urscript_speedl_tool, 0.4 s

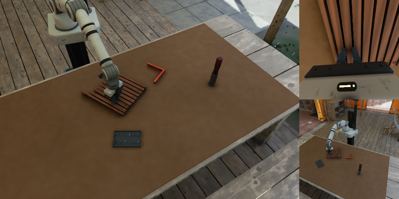R -191 1050 832, 0 100 0, 54 0 84, 20. Base. Camera 1849, 0 78 62, 100 -1 0

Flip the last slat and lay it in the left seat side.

speedl(in_tool([0.000, 0.000, 0.000, 0.00, 0.00, 0.00]), a=5)
rq_move(173)
set_base([0.000, 0.000, 0.000])
